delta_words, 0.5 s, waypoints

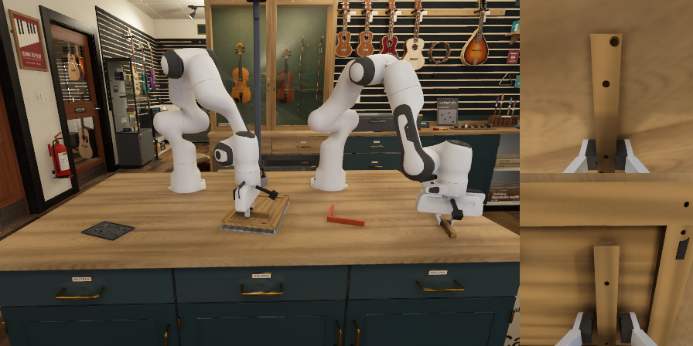R -42 414 999, 3 100 0, -25 0 -97, 25. L 650 443 957, 0 100 0, -96 0 27, 15. Camera 463, 0 26 97, 100 1 0

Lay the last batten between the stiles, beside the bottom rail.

R left 2 up 36 tipaway 1 cw 7 tipright 6 L left 10 up 37 near 1 cw 2 tipleft 2 close 15
